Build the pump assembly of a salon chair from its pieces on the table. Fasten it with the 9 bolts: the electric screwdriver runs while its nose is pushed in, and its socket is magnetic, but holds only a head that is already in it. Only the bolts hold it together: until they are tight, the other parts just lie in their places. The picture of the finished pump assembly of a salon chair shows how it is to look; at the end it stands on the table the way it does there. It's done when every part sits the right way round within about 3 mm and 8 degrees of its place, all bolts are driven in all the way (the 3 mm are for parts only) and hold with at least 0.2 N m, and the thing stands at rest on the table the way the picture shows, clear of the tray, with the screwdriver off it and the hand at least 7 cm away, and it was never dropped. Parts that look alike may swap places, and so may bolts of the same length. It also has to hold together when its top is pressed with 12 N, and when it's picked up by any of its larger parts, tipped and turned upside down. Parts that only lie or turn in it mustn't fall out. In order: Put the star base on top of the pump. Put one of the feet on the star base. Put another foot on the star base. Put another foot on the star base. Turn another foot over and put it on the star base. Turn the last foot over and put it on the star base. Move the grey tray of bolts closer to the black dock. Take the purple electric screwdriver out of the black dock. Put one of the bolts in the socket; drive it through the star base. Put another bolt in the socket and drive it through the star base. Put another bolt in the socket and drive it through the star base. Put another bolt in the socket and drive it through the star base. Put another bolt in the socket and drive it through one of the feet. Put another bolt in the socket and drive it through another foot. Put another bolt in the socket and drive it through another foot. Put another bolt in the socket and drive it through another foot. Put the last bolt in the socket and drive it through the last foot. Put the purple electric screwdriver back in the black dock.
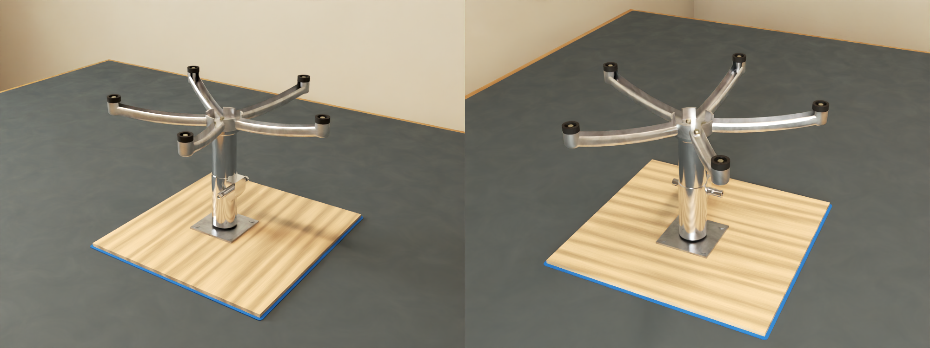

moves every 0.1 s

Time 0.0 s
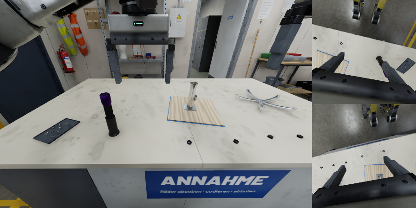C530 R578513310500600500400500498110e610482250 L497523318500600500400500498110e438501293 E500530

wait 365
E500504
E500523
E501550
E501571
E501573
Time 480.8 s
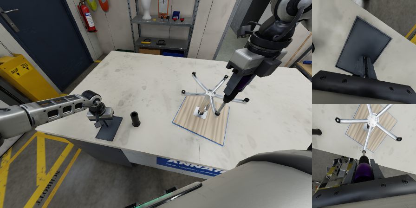C550 R567563316501600500595499532037e627526281 L437642330500600501401500490008e411553272 E482550

hold
hold
hold
hold
hold
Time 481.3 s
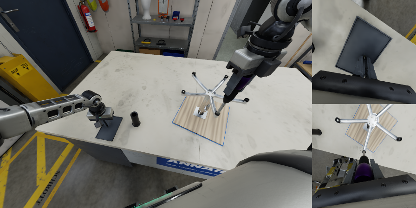C550 R567563316501600500595499532037e627526281 L437642330500600501401500490008e411553272 E482550

R500507500
hold
hold
hold
R500507500
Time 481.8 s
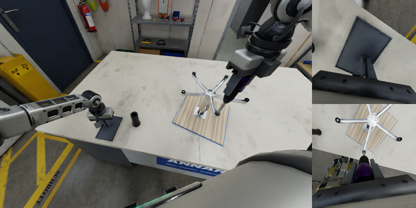C550 R567563316501600500595499532037e627526281 L437642330500600500401500490008e411553272 E482550

hold
R500508500 L500501501500500500492
hold
hold
hold
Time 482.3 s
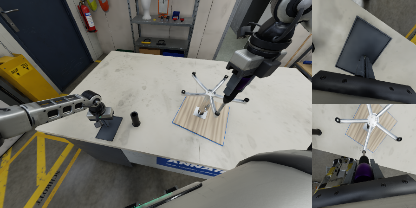C550 R567563316501600500595499532037e627527281 L437642330500600501401500490002e411554272 E482550

hold
hold
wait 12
R500506501 L501498501
R500501501 L501488501
R500495501 L501476502500498499500
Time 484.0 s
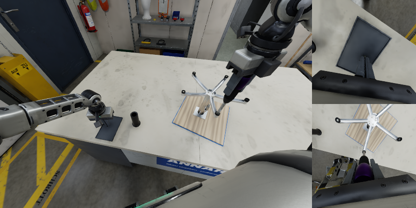C550 R567563316501600500595499532037e627526281 L437640330499600501401500490002e410552272 E482550

R500488500 L506466503502490494500
R499482501 L511462505504482488500
R493474504 L515466506505476483500e481488487
R486471510 L518471508504473480500
R476475519e482474527 L519474508503472478500
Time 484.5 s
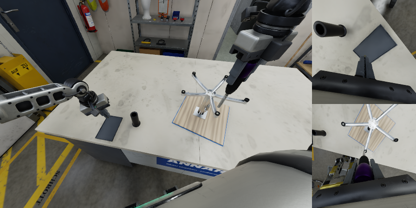C550 R564552318501600500595500532037e624522286 L444622333521597511413524457002e401545266 E482550

R467481525 L518474508501472477500
R463484528 L517473508499474476500
R463486528 L517472509498475475500
R463486528 L517473509496475474500
R463486528e465479524 L517472508494477473500
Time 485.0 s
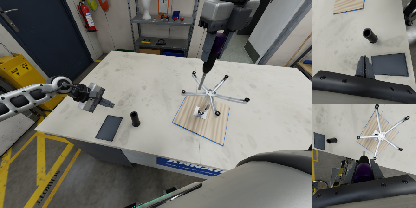C550 R545543333501600499595499532037e607507303 L454606338553580528463552423002e395548258 E482550

R463486528 L517471508492479473500
R464485528 L517471508491480472500
R464486528 L517471507490482471500
R464487527 L517471507488484471500
R466487525 L516472507487486471500
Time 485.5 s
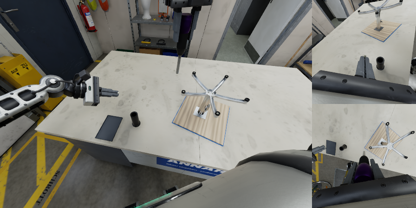C550 R524536348501600499595499532037e585499314 L463590342576551540521539411002e394553253 E482550

R470488523 L515473506488488472500
R476491520 L513476505489491475500
R481493516 L511479504490494478500
R486496512 L509483504492496483500
R490499508 L506488503495497488500
